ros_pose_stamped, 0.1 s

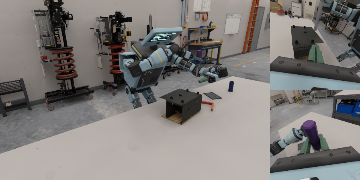R 599 51 394, 53 76 -38, 82 -57 0, 29. L 598 95 215, -27 -93 -24, -96 28 0, 2. Base. Camera 1378 -1003 624, -80 50 -35, 54 84 -4
right_pose: {position: {x: 0.5991, y: 0.0508, z: 0.3936}, orientation: {x: -0.735, y: -0.386, z: -0.495, w: 0.258}}
right_gripper: {position: 0.0290}
left_pose: {position: {x: 0.5979, y: 0.0949, z: 0.2151}, orientation: {x: 0.472, y: -0.632, z: 0.368, w: 0.492}}
left_gripper: {position: 0.0019}
base: {forward: 0.0000, left: 0.0000, turn_left: 0.000}

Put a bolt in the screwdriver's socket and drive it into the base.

right_pose: {position: {x: 0.5987, y: 0.0508, z: 0.3943}, orientation: {x: -0.734, y: -0.386, z: -0.495, w: 0.258}}
right_gripper: {position: 0.0000}
left_pose: {position: {x: 0.5974, y: 0.0683, z: 0.2241}, orientation: {x: 0.465, y: -0.601, z: 0.399, w: 0.513}}
left_gripper: {position: 0.0034}
base: {forward: 0.0001, left: 0.0002, turn_left: 0.000}
